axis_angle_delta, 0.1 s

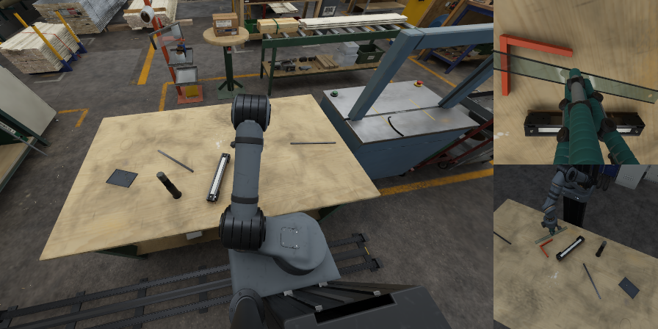R 495 38 116, 0 0 -100, -89 -46 1, 10. Base. Camera 10 156 853, 55 -10 -83, -18 -98 0

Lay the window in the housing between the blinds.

position: 0.3 5.2 0.1; rotation: 0.09 -0.03 1.00 3.0; gripper: 0.8
